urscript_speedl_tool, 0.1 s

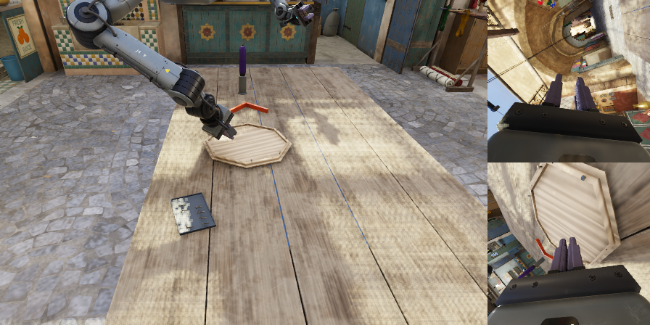R -41 500 964, 37 73 57, -51 68 -53, 6. L 263 184 1434, 5 -21 -98, 60 79 -14, 27. Base. Camera 595, 0 54 84, 100 -1 0

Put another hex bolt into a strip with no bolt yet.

speedl(in_tool([-0.091, -0.084, 0.093, -0.29, -0.29, 0.60]), a=5) # right
rq_move(255) # right
speedl(in_tool([0.000, 0.000, 0.000, 0.00, 0.00, 0.00]), a=5) # left
rq_move(183) # left
set_base([0.000, 0.000, 0.00])
